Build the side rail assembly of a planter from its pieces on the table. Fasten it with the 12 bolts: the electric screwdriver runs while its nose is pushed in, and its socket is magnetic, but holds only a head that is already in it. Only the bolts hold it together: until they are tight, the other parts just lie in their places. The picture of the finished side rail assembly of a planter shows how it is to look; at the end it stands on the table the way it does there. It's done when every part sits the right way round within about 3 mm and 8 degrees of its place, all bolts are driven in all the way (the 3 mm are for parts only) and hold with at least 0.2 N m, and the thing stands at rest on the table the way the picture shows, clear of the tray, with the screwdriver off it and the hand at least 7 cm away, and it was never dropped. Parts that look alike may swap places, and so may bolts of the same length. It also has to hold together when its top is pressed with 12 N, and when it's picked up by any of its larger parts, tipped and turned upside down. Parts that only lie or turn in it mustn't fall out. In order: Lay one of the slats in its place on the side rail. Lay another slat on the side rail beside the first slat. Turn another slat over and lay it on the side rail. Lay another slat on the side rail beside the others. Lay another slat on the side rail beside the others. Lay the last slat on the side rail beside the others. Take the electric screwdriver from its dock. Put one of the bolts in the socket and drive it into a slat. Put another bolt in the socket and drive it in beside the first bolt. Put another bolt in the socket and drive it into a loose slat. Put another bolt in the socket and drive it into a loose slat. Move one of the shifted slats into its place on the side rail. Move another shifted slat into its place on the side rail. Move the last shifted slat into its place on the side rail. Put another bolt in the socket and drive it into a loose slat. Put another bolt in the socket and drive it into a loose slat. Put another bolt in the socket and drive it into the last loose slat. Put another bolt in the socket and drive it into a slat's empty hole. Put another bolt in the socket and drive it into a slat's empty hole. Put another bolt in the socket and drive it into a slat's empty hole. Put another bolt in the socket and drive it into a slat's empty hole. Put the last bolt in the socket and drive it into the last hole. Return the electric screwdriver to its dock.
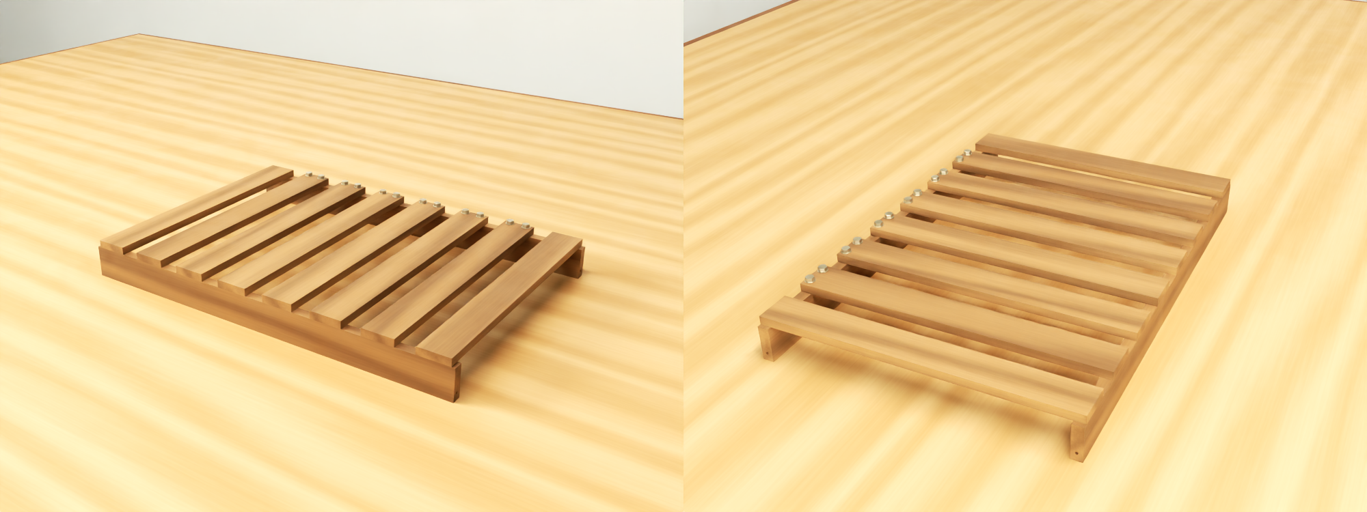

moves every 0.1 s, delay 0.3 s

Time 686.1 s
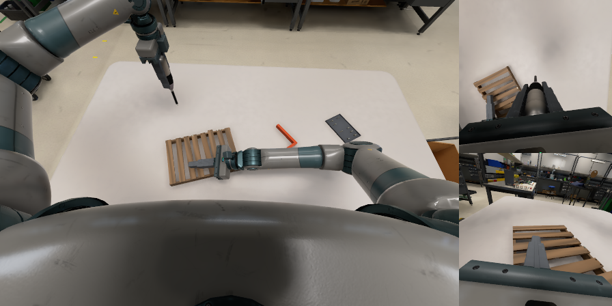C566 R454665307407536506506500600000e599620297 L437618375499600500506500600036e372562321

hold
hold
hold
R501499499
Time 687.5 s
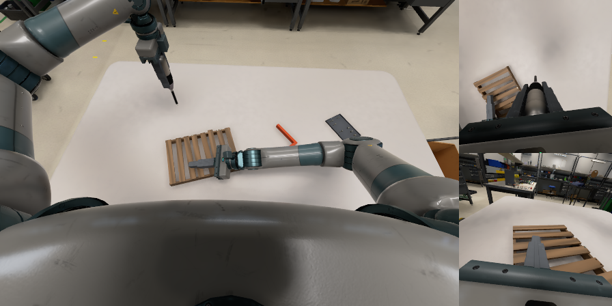C566 R454666307407536506506500600000e599619298 L437618375499600500506500600036e372562321

R500501498
R500501498
R500501499
R500501499
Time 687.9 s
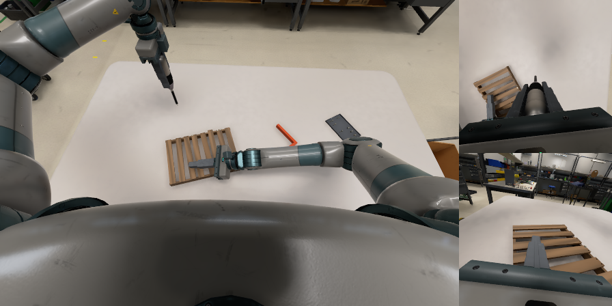C566 R454666307407536506506500600000e598619298 L437618375499600500506500600036e372562321

R499501499
hold
R499500499
hold
R499501499
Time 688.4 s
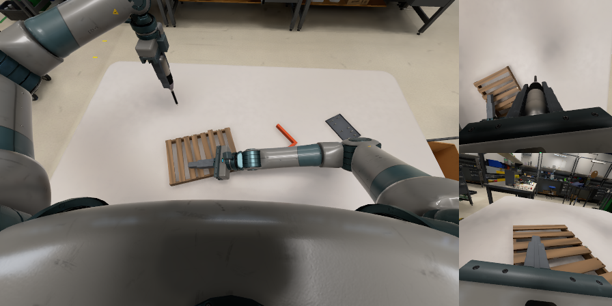C566 R453666307407536506506500600000e598620298 L437618375499600500506500600036e372562321

hold
R499500499
hold
hold
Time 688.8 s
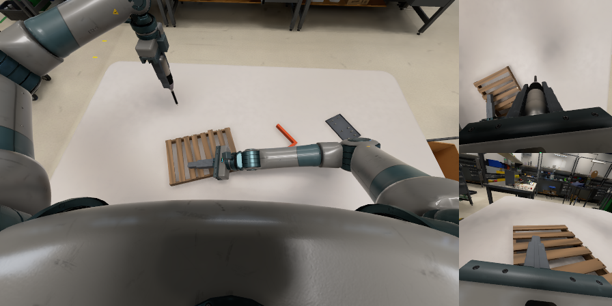C566 R452666307407536506506500600000e597620298 L437618375499600500506500600036e372562321

R500501499
hold
R501500499
hold
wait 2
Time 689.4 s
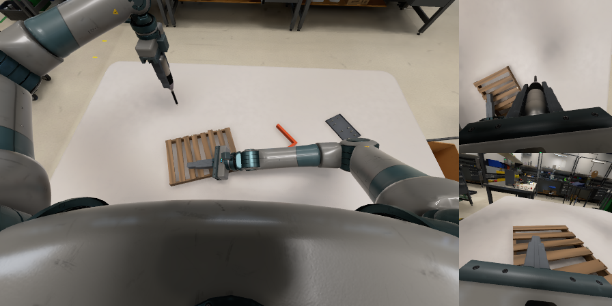C566 R452666306407536506506500600000e597620298 L437618375499600500506500600036e372562321

hold
hold
hold
Re500538449
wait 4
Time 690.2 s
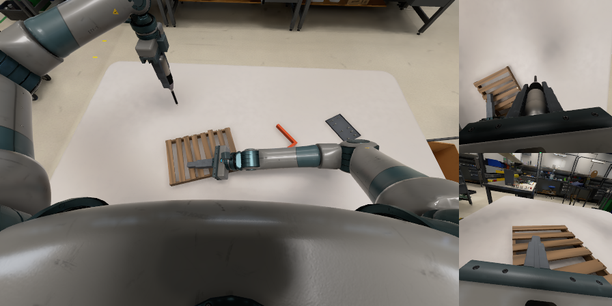C566 R452666308407537507507500600000e597624293 L437618375499600500506500600036e372562321

hold
hold
hold
hold
